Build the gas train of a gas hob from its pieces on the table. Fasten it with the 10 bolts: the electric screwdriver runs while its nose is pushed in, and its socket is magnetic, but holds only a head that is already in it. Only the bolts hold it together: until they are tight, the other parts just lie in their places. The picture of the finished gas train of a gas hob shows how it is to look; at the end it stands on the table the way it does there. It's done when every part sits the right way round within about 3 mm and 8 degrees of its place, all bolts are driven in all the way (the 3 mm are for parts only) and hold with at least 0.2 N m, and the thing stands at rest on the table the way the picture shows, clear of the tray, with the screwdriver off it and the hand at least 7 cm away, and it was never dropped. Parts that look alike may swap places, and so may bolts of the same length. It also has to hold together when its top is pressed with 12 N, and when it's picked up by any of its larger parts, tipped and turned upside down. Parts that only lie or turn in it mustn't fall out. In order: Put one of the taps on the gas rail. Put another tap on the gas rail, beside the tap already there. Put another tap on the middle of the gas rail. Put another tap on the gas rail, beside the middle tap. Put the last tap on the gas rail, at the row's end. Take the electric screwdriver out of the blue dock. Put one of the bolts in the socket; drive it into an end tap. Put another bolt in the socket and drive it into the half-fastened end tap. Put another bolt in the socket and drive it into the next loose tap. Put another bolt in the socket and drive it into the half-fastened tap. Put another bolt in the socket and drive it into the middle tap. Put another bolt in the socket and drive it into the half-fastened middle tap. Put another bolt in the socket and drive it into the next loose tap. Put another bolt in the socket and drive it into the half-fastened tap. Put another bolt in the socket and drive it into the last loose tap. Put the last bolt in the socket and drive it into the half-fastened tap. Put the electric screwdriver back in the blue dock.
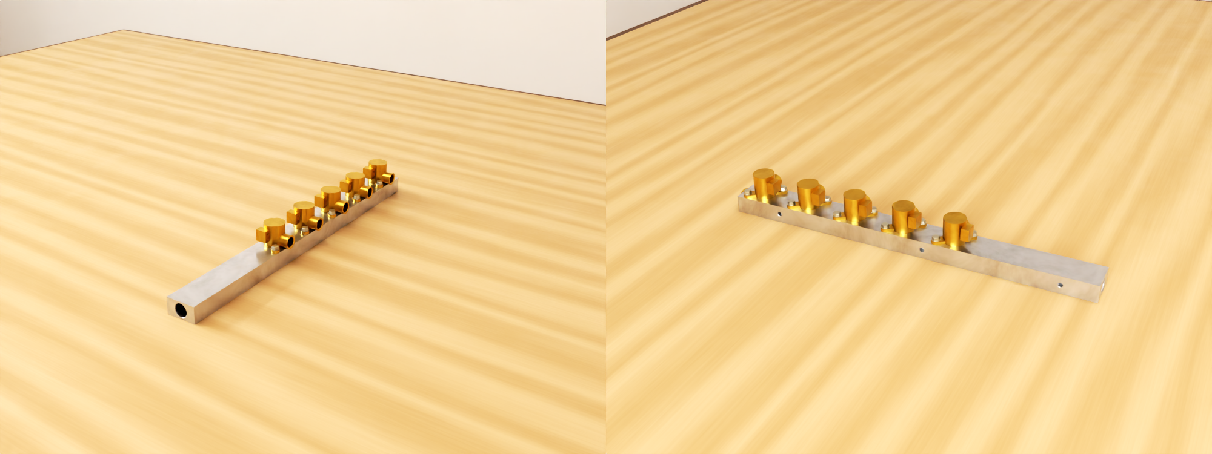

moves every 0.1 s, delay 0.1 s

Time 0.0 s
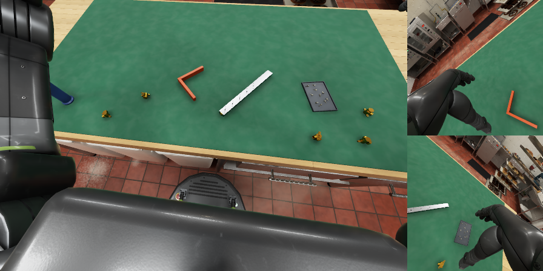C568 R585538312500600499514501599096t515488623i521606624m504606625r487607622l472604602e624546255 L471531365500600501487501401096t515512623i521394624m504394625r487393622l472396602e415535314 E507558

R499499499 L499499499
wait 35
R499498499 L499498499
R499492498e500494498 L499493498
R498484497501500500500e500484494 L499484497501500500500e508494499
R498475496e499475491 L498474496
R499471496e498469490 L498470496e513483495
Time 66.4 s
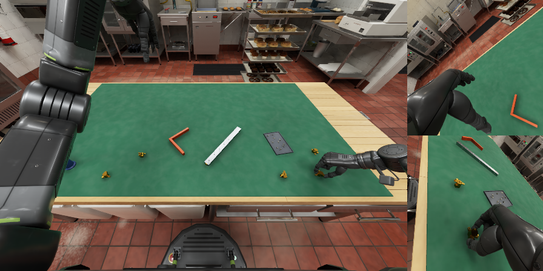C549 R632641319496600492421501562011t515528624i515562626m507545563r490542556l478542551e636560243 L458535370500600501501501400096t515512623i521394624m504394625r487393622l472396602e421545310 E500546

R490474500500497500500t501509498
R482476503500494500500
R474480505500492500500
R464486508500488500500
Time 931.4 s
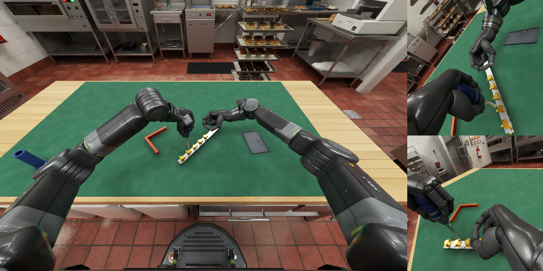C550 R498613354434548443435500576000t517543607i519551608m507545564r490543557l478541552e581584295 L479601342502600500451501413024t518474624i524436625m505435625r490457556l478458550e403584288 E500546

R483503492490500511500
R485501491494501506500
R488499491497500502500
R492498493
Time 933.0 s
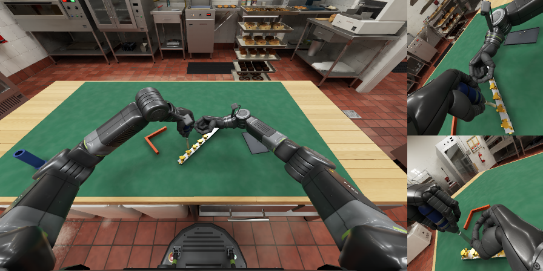C549 R494616354429531437434501575000t517543607i519551608m507545564r490543557l478541552e581591298 L483603346502600500452501413024t518474624i524436625m505435625r490457556l478458550e407586291 E500546

hold
hold
hold
hold
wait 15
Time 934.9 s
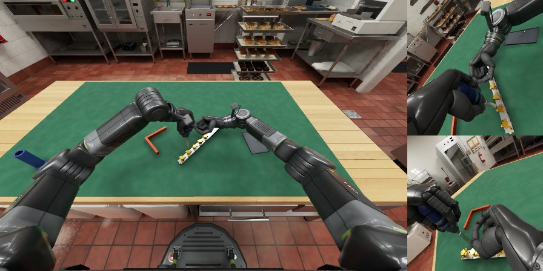C549 R494616354429531437434501575000t517543607i519551608m507545564r490543557l478541552e581591298 L483603346502600500452501413024t518474624i524436625m505435625r490457556l478458550e407586291 E500546

hold
Lt501466487i498515495m500516494
L500499499
L499501499m500516493
L499504499
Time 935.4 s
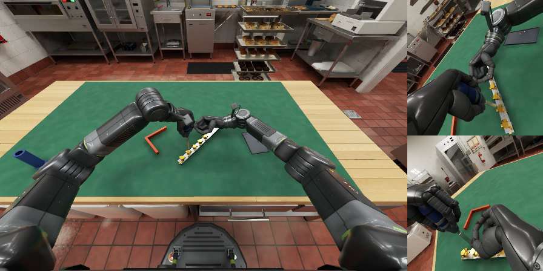C549 R494616354429531437434501575000t517543607i519551608m507545564r490543557l478541552e581591298 L483604346502600500451501413024t518474624i524436625m505434625r490457556l478458550e407587291 E500546

L500507498
L500507498
L501507498
L502503498
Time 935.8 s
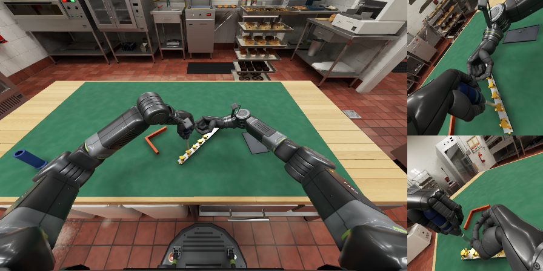C549 R494616354429531437434501575000t517543607i519551608m507545564r490543557l478541552e581591298 L483607346501600500452501413024t518474624i524436625m506434625r490457556l478458550e406588290 E500546

L503500498
L503499498
L503499499
L502499499
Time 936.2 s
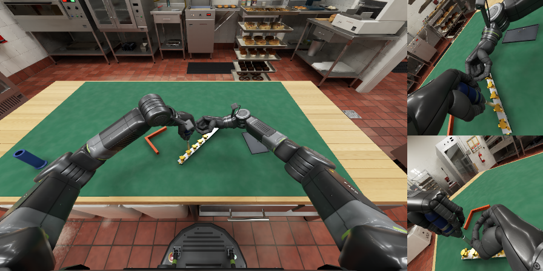C549 R494616354429531437434501575000t517543607i519551608m507545564r490543557l478541552e581591298 L484608345501600500451501413024t518474624i524436625m506434625r490457556l478458550e407589290 E500546

hold
L500498499
L499498499
L497498499
L497498500
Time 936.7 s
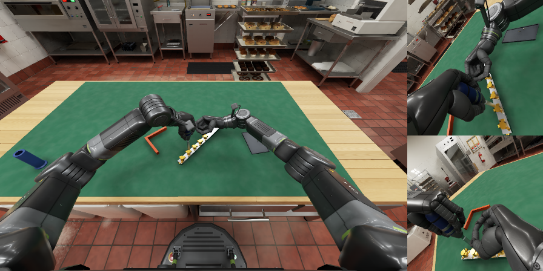C549 R494616354429531437434501575000t517543607i519551608m507545564r490543557l478541552e581591298 L484608345501600500451501413024t518474624i524436625m506434625r490457556l478458550e407589289 E500546

L499498499
L502499498
L502500498
hold
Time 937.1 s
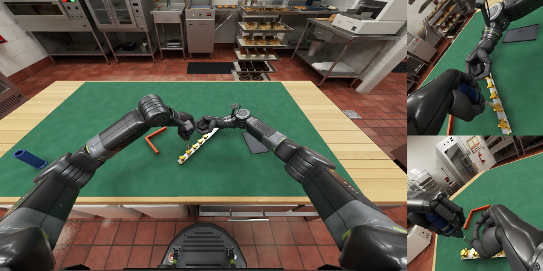C549 R494616354429531437434501575000t517543607i519551608m507545564r490543557l478541552e581591298 L484609345502600500452501413024t518474624i524436625m506434625r490457556l478458550e407589289 E500546

L500499499
hold
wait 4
Le512519495
hold
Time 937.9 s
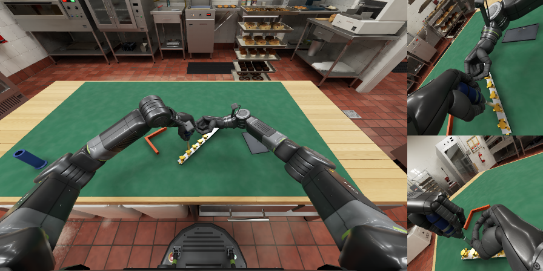C549 R494616354429531437434501575000t517543607i519551608m507545564r490543557l478541552e581591298 L484609345501600500452501413024t518474624i524436625m506434625r490457556l478458550e407589289 E500546

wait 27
Rt502512493i502489493
Ri502491496
Rt502503504i499502509m500499502r500499501l500500501
Rt501478518i496529519m499499505r500498503
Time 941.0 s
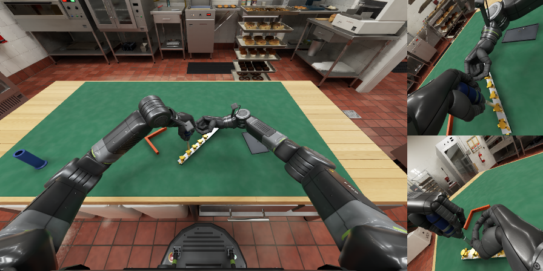C550 R490614350428531438435501576000t517543609i519551610m507544565r490543557l478541552e577589294 L480607342502600500451501413024t518474624i524436625m506434625r490457556l478458550e406592285 E500546

Rt497455517i495547516m499499504r500499503l501498503
Rt497451510i497546505m500500507r500499507l501498504
Rt498465499i500527497m500500506l501498504
Rt500483496i501511497r500499505l500498503
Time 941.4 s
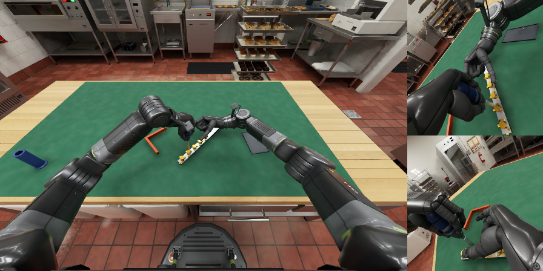C550 R490614350428531438435501576063t515495625i514602625m506543572r490541564l479539556e577589294 L480607342502600500451501413024t518474624i524436625m506434625r490457556l478458550e406592285 E500546

Rt500493498i501504499r500500502l500500502
Rr500500501l500500502
hold
hold
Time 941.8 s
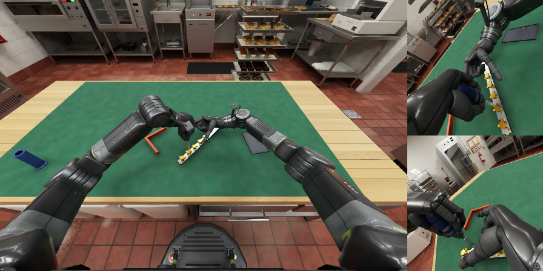C550 R490614350428531438435501576072t515488623i515606624m506544574r490540566l479538559e577589294 L480607342502600500451501413024t518474624i524436625m506434625r490457556l478458550e406592285 E500546

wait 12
Rt500504501i500497501
R499499498t500509502i500491502
R498499497t500513501i500489501
R497499496t500513500i500488500
R496500495t500510500i500489500
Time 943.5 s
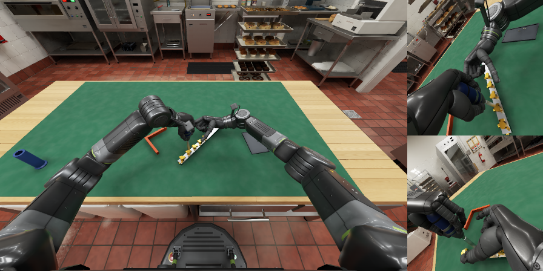C550 R489614349428531438434501576053t515501625i515593625m506544574r490540566l479538559e577589294 L480607342502600500451501413024t518474624i524436625m506434625r490457556l478458550e406592285 E500546

R495500495t500511500i500487500
R495500494t500513500i500487500
R494499493t500512500i500488500
R493500492t500509500i500495500
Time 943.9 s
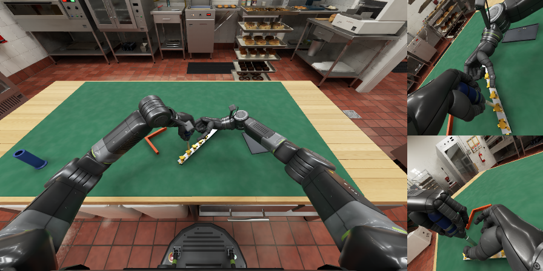C550 R487614347428531438435501576031t515515625i515578625m506544574r490540566l479538559e577590293 L480607342502600500451501413024t518474624i524436625m506434625r490457556l478458550e406592285 E500546

R490499491t500502500i500496500
R489498490t500502500
R488498489t500502499i500495499l500501500
R490498490t501514497i502484497m500500498r500500498l500501499
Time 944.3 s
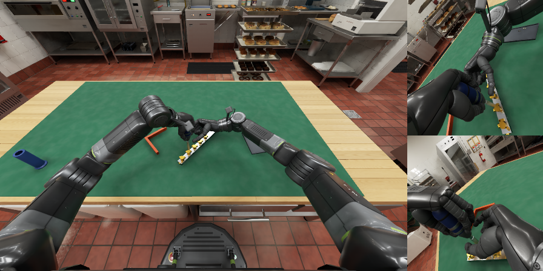C550 R483614344428531438435501576025t515519624i515573625m506544574r490540566l479539559e578591292 L480607342502600500451501413024t518474624i524436625m506434625r490457556l478458550e406592285 E500546

R492497492t500501500i500501500m500500499r500499500
R495497495i499505501m500500501r500500501l500500501
Rr500500501
Rt499502500i499497500
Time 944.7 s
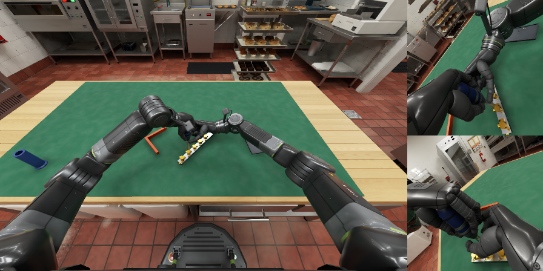C549 R484616346429531437434501575022t515522624i515573625m506544574r490540566l479539559e582594296 L484609345502600500451501413024t518474624i524436625m506434625r490457556l478458550e410594288 E500546

Rt500505500i500495500
Rt500506500
Rt500505500i500496500
Rt500504500i500495500
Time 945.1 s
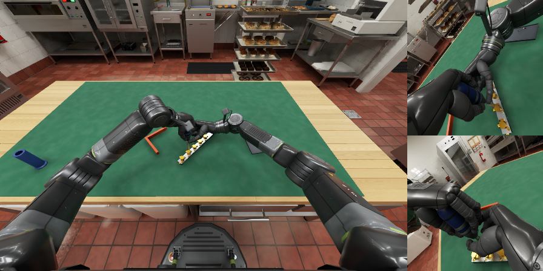C549 R484616346429531437434501575014t515527624i515569625m506543574r490540566l478539560e582594296 L484609345502600500452501413024t518474624i524436625m506434625r490457556l478458550e410594288 E500546

Rt500504500
Rt500501500i500495500
Rt500499500i500495500
Ri500495500
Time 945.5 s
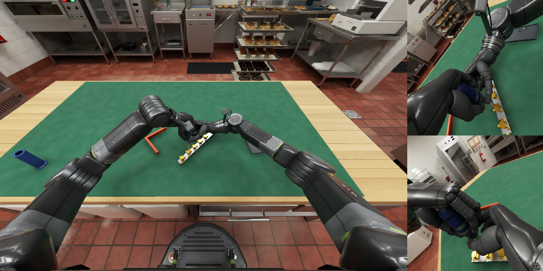C549 R484616346429531437434501575011t515528625i515564625m506543574r490540566l478539560e582594296 L484609345502600500452501413024t518474624i524436625m506434625r490457556l478458550e410594288 E500546

Rt500503499i500498499 L501499499
Rt501516496i502486495m500500498r500500498l500500498
Rt503528490i505475489m500500497r500500497l501500497
Rt504533486i506469485r500500497
Ri506470485m500500497r500500497l501501497
Rt504532486i506470485m500500497r500500497
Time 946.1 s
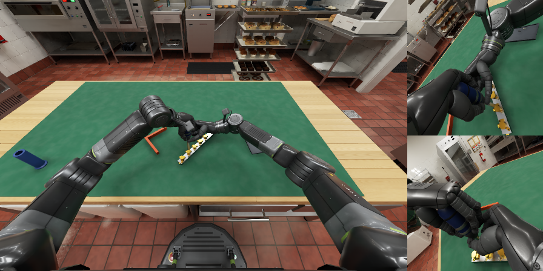C549 R484616345429531437434501575006t515531624i516560625m506544572r490540563l479539557e582594296 L484609345501600500452501413024t518474624i524436625m506434625r490457556l478458550e410594288 E500546

Rm500500497l500500498
Rm500500497r500500497l500500498
Rm500500497l500500498
Rm500500497r500501497l500501498
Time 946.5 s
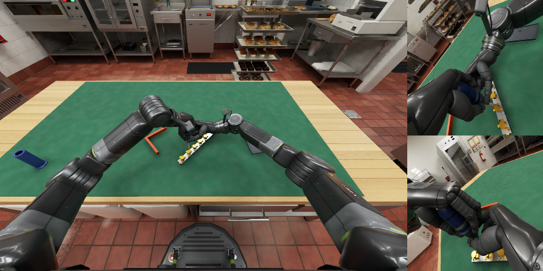C549 R484616345429531437434501575006t515531624i516560625m506544568r490540560l479540554e582594296 L484609345501600500452501413024t518474624i524436625m506434625r490457556l478458550e410594288 E500546

Rm500500497l500501498e457550472
Rm500500497r500501498
Rm500500497r500501498l500501499
Rm500501498l500501499
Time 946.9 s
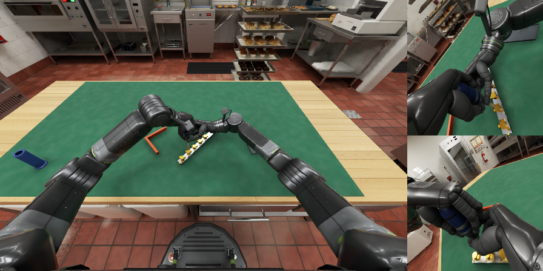C550 R480613341429532437433500575006t514531624i516560625m506544565r490541557l479541552e571601287 L480606342501600500451501413024t518474624i524436625m506435625r490457556l478458550e406592285 E500546

Rr500501499 L500500499
Rr500502499
hold
hold
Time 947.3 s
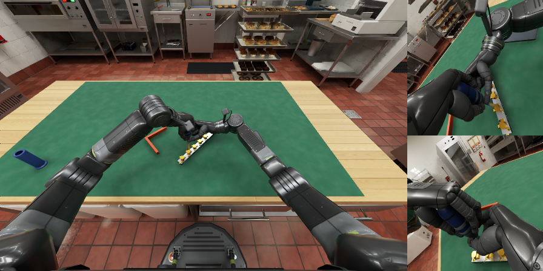C549 R484616345429531437434501575007t515531624i516560625m507545563r490543556l478542551e571607289 L484609345502600500451501413024t518474624i524436625m506434625r490457556l478458550e410594288 E500546

hold
hold
hold
hold
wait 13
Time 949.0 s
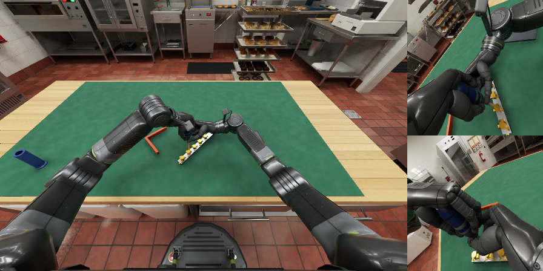C549 R484616345429531437434501575007t515531624i516560625m507545563r490543556l478542551e571607289 L484609345502600500452501413024t518474624i524436625m506434625r490457556l478458550e410594288 E500546

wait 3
L501501499
R502499500 L501506499
R502500500 L501509499
R501500500 L500512498
R501499500 L500512499
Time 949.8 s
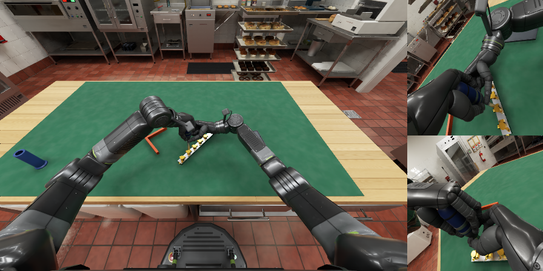C549 R484617346429532437434501575006t514531624i516561625m507545563r490543556l478542551e571607289 L484610346502600501452501413024t518474624i524436625m506435625r490457556l478458550e410594288 E500546

L499511499
hold
R500498501
Rt506531487 L499511498
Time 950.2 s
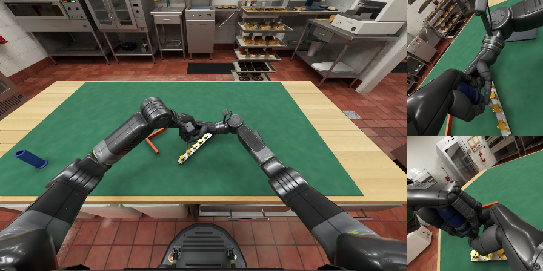C549 R484617346429532437434501575006t514532624i516561625m507545563r490543556l478542551e571607290 L484610346502600501451501413024t518474624i524436625m506435625r490457556l478458550e410595288 E500546

hold
hold
hold
hold
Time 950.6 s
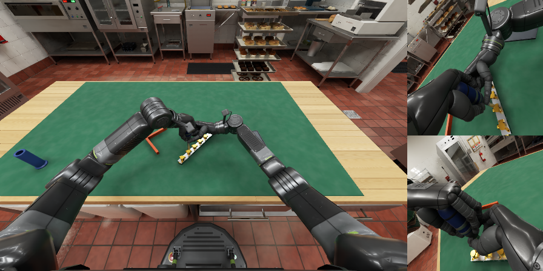C549 R484617346429532437434501575007t514531624i516560625m507545563r490543556l478542551e571607290 L484610346502600501451501413024t518474624i524436625m506435625r490457556l478458550e410595288 E500546

R501498500 L499511498
hold
hold
hold
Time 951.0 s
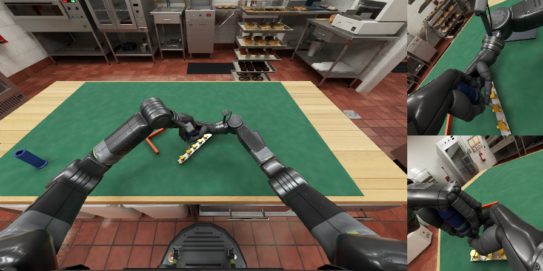C549 R484617346429532437434501575006t514531624i516561625m507545563r490543556l478542551e571607289 L484611346502600501451501413024t518474624i524436625m506435625r490457556l478458550e410595288 E500546

hold
hold
R501498501 L499511499
hold
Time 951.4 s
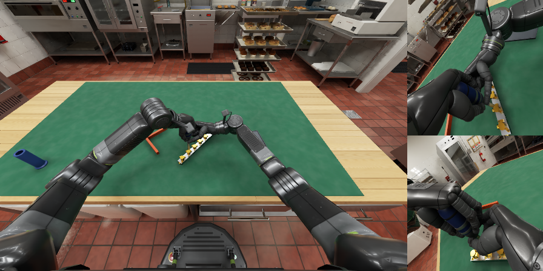C549 R484617346429532437434501575006t514532624i516561625m507545563r490543556l478542551e571607289 L484611346502600501451501413024t519474624i524436625m506435625r490457556l478458550e410595288 E500546

hold
hold
L499511498
hold
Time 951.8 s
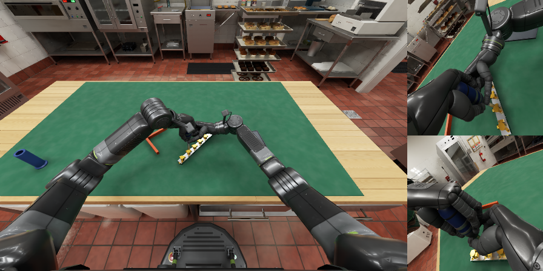C549 R484618346429532437434501575006t514532624i516560625m507545563r490543556l478542551e571607289 L484611346502600501451501413024t519474624i524436625m506435625r490457556l478458550e410595288 E500546

R501498500
hold
Rt507531487
hold
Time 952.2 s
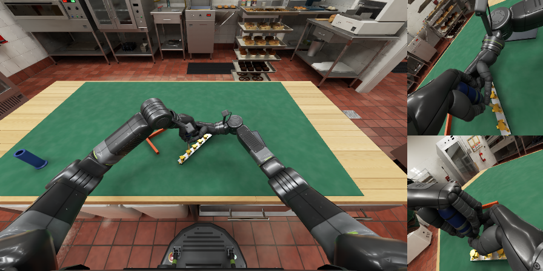C549 R484618346429531437434501575006t514532624i516560625m507545563r490543556l478542551e571607289 L484611346502600501451501413024t519474624i524436625m505435625r490457556l478458550e410595288 E500546

L500511498
hold
hold
hold
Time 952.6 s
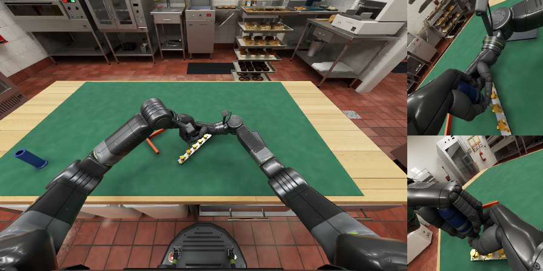C549 R484618346429531437434501575005t514532623i516560625m507545563r490543556l478542551e571607289 L484611346502600501452502412023t522474624i524436625m505436624r490457556l478458550e410595288 E500546

hold
hold
hold
Rt508530487
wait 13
Rt509531487
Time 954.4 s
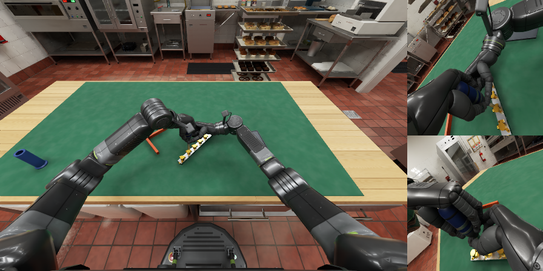C549 R484618346429531437434501575005t514532624i516560625m507545563r490543556l478542551e571607289 L484611346502600501452502413023t522474624i524436625m505436624r490457556l478458550e410595288 E500546

hold
Ri506471486
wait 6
Rt509531486 L500509497
R502497501 L500502497
L500496497
hold
Rt507531486 Lt498467487
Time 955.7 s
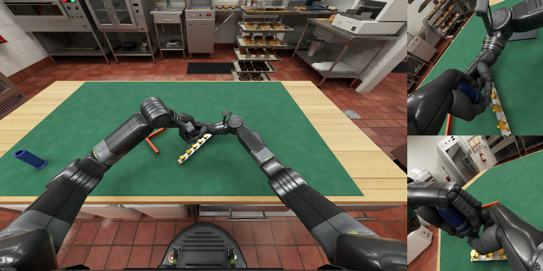C549 R484617345429531437434501575005t515532624i516559625m507545563r490543556l478542551e571607289 L484610346501600500452501412024t522474624i524436625m505436625r490457556l478458550e411594288 E500546

Ri506472486 L501500497m500516493
R502500500t505521492i504481492
Rt502505499i501495499 Li497516494
Rt500499500i499500500
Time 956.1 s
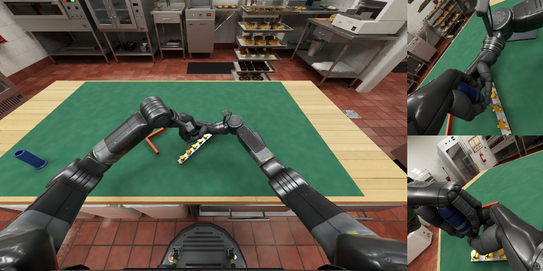C549 R484617345429531437434500575005t515532624i516559625m507545563r490543556l478542551e571607289 L484610346501600500452501412024t521474624i524436625m505435625r490457556l478458550e411594288 E500546

Rt500499500i499501500
Rt500499499i499502499
Rt501499499i500502499
Rt501495500i499507500m500500502r500499502l500499501 Lt499467487
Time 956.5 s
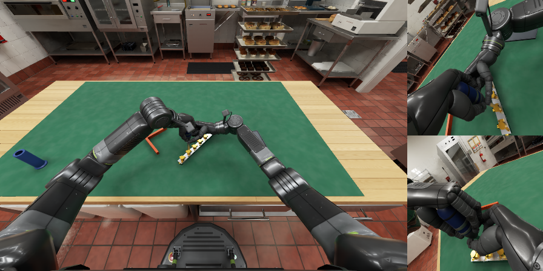C549 R484617345429531437434501575010t515528624i516562625m507545563r490543556l478542551e571607289 L484610345501600500452501412024t521474624i524436625m505435625r490457556l478458550e410595288 E500546

Rt500491500i499511500m500501504r500496504l501497503
Ri499509501m500500505r500499505l500499504
Rt500496500m500498508r500499503l500499503 L500499499
Rm500498507r499501505l500501504
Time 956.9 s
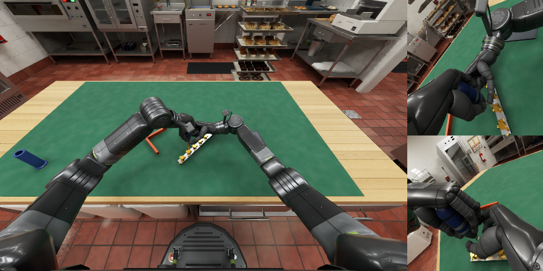C549 R484617346429531437434501575024t515520624i515572625m507545567r490541560l478540554e571607289 L484610345502600501452501413024t521474624i524436625m505436625r490457556l478458550e410595288 E500546

Rl501499504
R500500499501500500500l501499504
R500503499502500498500m500500501r500500502
R501505501505499496500
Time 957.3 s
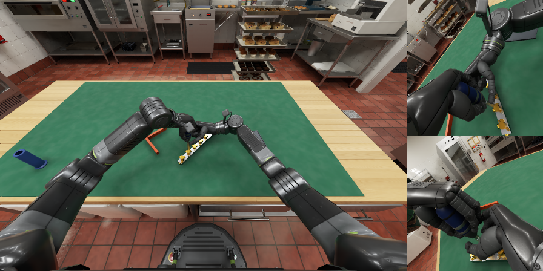C549 R484618346429532438434501575024t515520624i515573626m507543573r490541564l479539559e571607289 L484610345502600500452501413024t521474624i524436625m505436625r490457556l478458550e410594288 E500546

R503508505508499494500r500499501
R505509510510499492500
R508509515511498491500r500499501
R510508520512498491500
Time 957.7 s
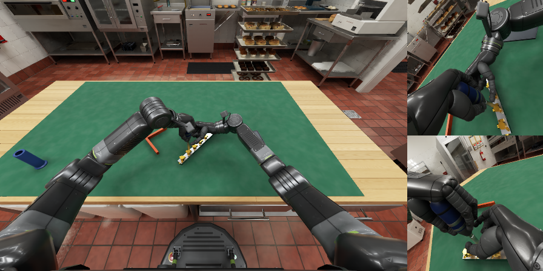C549 R486622349433545441433498574024t515520624i515573626m507543574r490541565l479539559e571604292 L484610345502600500452501413024t521474624i524436625m505436625r490457556l478458550e410595288 E500546

R512508522512498491500
R512507522512498491500
R511507521511499491500
R509508518509499492500
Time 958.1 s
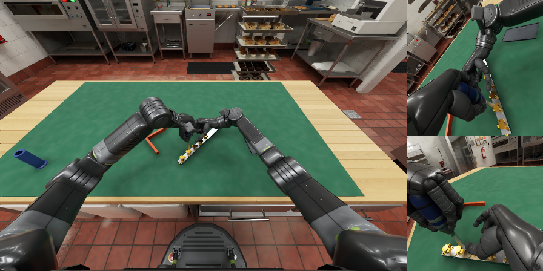C549 R491626358441562447430495572024t515520624i515573626m507543574r490540566l479539559e569598297 L484610345502600500452501413024t521474624i524436625m505436625r490457556l478458550e410594288 E500546

R506511512507499494500
R503512507
R501513502502500499500
R501511500
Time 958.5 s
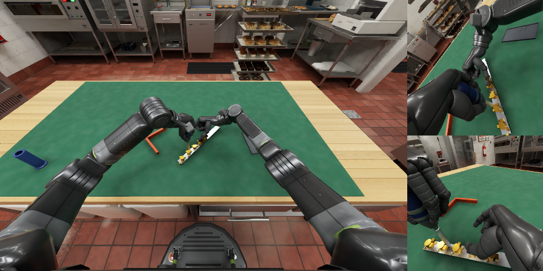C549 R493631363446569452429494570024t515520624i515573626m507543574r490540566l479539559e566595299 L484610345502600500452501413024t521474624i524436625m505436625r490457556l478458550e410595288 E500546

R501509499
R501507500
Rt496500501 Lt500467487
R500506499
